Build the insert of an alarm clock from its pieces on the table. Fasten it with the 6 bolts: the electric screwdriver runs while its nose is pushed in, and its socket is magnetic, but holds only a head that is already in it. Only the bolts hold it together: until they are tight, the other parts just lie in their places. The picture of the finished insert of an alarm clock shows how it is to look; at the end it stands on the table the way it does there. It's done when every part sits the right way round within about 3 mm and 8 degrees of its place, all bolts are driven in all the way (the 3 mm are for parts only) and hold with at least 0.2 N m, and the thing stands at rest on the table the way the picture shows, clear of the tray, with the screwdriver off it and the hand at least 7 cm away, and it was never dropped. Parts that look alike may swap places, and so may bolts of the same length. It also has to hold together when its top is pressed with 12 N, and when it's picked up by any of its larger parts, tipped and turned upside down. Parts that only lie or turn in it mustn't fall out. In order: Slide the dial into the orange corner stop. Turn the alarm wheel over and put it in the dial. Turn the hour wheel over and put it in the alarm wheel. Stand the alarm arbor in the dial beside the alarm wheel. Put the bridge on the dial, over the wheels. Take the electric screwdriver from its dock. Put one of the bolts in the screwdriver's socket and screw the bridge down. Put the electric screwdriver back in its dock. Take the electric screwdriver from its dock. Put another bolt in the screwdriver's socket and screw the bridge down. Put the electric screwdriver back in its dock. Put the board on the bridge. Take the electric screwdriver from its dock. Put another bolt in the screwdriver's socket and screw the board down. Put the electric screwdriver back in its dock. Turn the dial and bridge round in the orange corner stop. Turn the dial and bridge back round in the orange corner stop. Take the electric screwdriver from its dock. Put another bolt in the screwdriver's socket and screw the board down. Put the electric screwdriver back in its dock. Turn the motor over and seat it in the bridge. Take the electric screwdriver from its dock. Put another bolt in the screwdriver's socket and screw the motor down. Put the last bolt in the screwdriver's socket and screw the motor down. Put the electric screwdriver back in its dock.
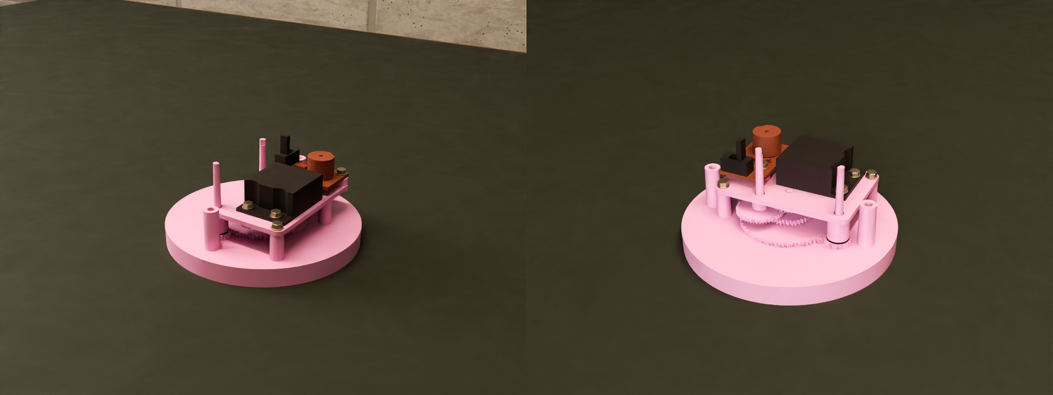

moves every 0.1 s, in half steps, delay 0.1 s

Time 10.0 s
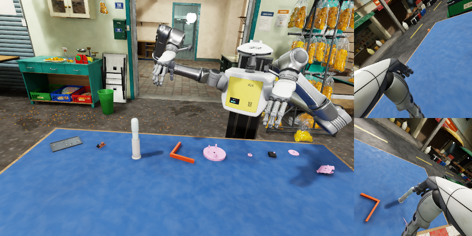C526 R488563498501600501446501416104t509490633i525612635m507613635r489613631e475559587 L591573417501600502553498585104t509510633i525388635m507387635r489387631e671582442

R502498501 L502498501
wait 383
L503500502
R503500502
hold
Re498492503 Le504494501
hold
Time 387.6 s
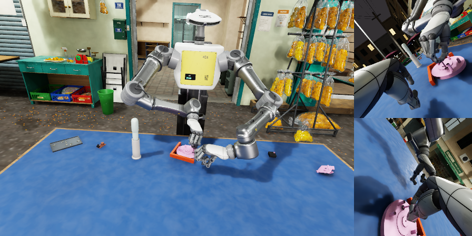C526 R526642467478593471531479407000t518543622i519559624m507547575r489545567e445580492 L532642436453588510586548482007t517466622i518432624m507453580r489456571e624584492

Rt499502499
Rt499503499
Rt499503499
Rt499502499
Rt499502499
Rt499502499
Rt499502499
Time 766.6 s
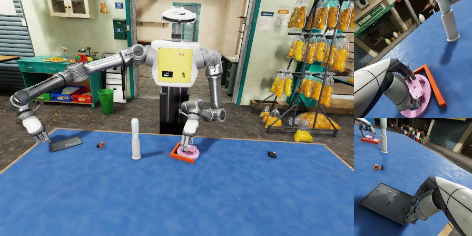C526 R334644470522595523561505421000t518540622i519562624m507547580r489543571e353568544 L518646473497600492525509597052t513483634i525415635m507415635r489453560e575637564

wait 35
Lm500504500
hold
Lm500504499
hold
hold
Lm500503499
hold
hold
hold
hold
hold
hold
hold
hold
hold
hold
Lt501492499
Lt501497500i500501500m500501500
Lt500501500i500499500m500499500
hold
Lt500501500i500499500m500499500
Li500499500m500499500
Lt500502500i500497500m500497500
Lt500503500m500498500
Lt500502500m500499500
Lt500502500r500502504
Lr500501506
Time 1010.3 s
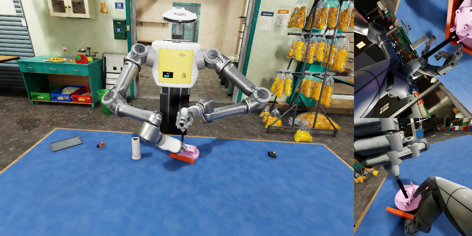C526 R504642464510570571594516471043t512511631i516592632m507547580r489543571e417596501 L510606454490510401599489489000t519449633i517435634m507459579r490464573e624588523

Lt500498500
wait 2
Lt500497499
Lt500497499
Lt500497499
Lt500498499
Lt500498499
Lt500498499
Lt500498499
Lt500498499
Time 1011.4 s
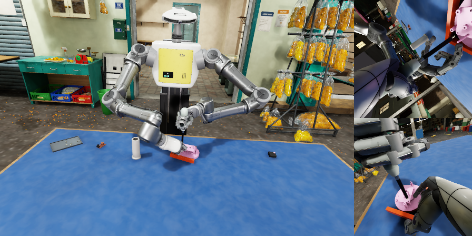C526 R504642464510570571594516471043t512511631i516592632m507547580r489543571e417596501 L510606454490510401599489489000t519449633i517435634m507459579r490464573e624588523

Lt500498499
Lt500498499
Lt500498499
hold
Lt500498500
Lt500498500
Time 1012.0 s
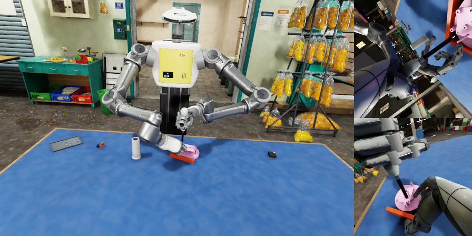C526 R504642464510570571594516471043t512511631i516592632m507547580r489543571e417596501 L510606454490510401599489489000t519449633i517435634m507459579r490464573e624588523

Lt500497499
Lt500497499
Lt500497499
Lt500498499
Lt500498499
Lt500498499
Lt500498499
Lt500498499
Lt500498499
hold
Lt500498500
Lt500498500
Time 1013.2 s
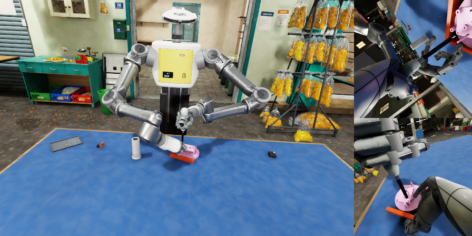C526 R504642464510570571594516471043t512511631i516592632m507547580r489543571e417596501 L510606454490510401599489489000t519449633i517435634m507459579r490464573e624588523

hold
Lt500497499
Lt500497499
Lt500497499
Lt500498499
Lt500498499
Lt500498499
Lt500498499
Lt500498499
Lt500498499
Lt500498499
hold
Lt500498500
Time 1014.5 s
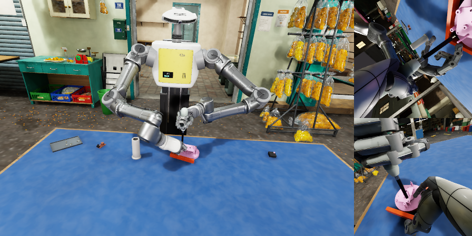C526 R504642464510570571594516471043t512511631i516592632m507547580r489543571e417596501 L510606454490510401599489489000t519449633i517435634m507459579r490464573e624588523

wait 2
Lt500497499
Lt500497499
Lt500497499
Lt500498499
Lt500498499
Lt500498499
Lt500498499
Lt500498499
Lt500498499
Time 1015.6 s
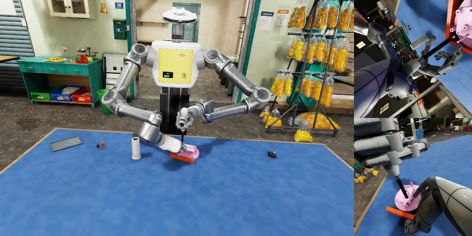C526 R504642464510570571594516471043t512511631i516592632m507547580r489543571e417596501 L510606454490510401599489489000t519449633i517435634m507459579r490464573e624588523

Lt500498499
Lt500498499
hold
Lt500498500
Lt500498500
Lt500497499
Lt500497499
Lt500497499
Lt500498499
Lt500498499
Lt500498499
Lt500498499
Lt500498499
Lt500498499
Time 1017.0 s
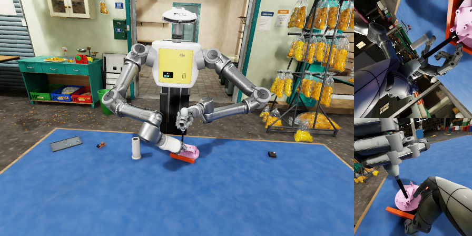C526 R504642464510570571594516471043t512511631i516592632m507547580r489543571e417596501 L510606454490510401599489489000t519449633i517435634m507459579r490464573e624588523

L499498504t500498500
L498500506
L497502505
L498506503t500497499
L499506502t500497499
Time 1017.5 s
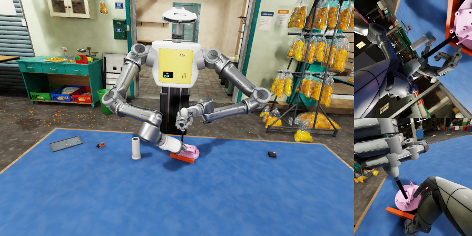C526 R504642464510570571594516471043t512511631i516592632m507547580r489543571e417596501 L510607454490510401599489489000t519449633i517435634m507459579r490464573e624589523

L499504502t500497499
Lt500498499
Lt500498499
Lt500498499
Lt500498499
Lt500498499
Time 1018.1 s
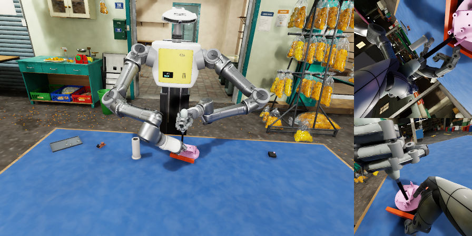C526 R504642464510570571594516471043t512511631i516592632m507547580r489543571e417596501 L510608454490510401599489489000t519449633i517435634m507459579r490464573e624590524

Lt500498499
Lt500498499
Lt500498499
hold
Lt500498500
Lt500498500
Lt500497499
Lt500497499
Lt500497499
Lt500498499
Lt500498499
Lt500498499
Lt500498499
Lt500498499
Lt500498499
Lt500498500
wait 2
Lt500497499
Lt500497499
Lt500497499
Lt500498499
Lt500498499
Lt500498499
Lt500498499
Lt500498499
Lt500498499
Lt500498499
L498498503t500498499
hold
L498500503t500498500
Lt500498500
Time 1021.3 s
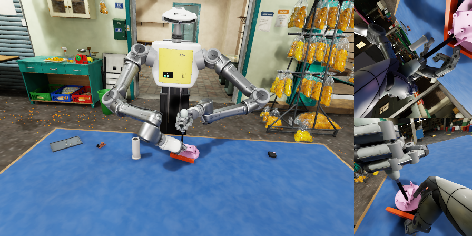C526 R504642464510570571594516471043t512511631i516592632m507547580r489543571e417596501 L510608454490510401599489489000t519449633i517435634m507459579r490464573e623590524

Lt500497499
Lt500497499
Lt500497499
Lt500498499
Lt500498499
Lt500498499
Lt500498499
Lt500498499
Lt500498499
Lt500498500
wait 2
Lt500497499
Lt500497499
Lt500497499
Lt500498499
Lt500498499
Lt500498499
Lt500498499
Lt500498499
Lt500498499
Lt500498499
Lt500498499
hold
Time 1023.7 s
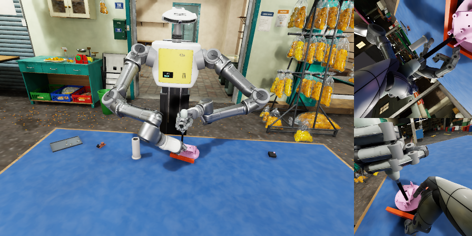C526 R504642464510570571594516471043t512511631i516592632m507547580r489543571e417596501 L510608455490510401599489489000t519449633i517435634m507459579r490464573e623591524

Lt500498500
Lt500498500
Lt500497499
Lt500497499
Lt500497499
Lt500498499
Lt500498499
Lt500498499
Lt500498499
Lt500498499
Lt500498499
L499496502
Lt500498500
Lt500498500
hold
Lt500497499
Lt500497499
Lt500497499
Lt500498499
Lt500498499
Lt500498499
Lt500498499
Lt500498499
Lt500498499
Lt500498499
hold
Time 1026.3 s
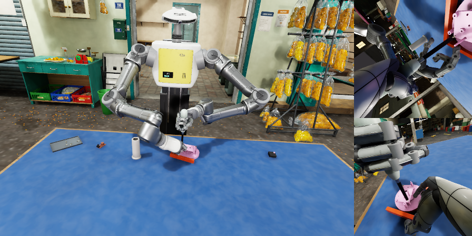C526 R504642464510570571594516471043t512511631i516592632m507547580r489543571e417596501 L510608454490510401599489489000t519449633i517435634m507459579r490464573e623590524

Lt500498500
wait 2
Lt500497499
Lt500497499
Lt500497499
Lt500498499
Lt500498499
Lt500498499
Lt500498499
Lt500498499
Lt500498499
Lt500498499
Lt500498499
hold
Lt500498500
Lt500498500
Lt500497499
L499498502t500497499
Lt500497499
L499498502t500498499
L499500502t500498499
Lt500498499
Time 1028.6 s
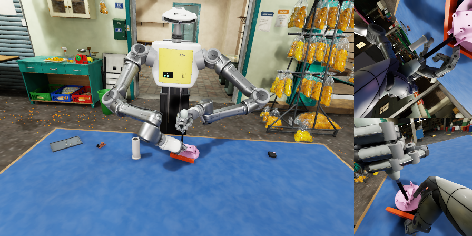C526 R504642464510570571594516471043t512511631i516592632m507547580r489543571e417596501 L510608454490510401599489489000t519449633i517435634m507459579r490464573e623590524

Lt500498499
L499498504t500498499
L500500503t500498499
Lt500498500
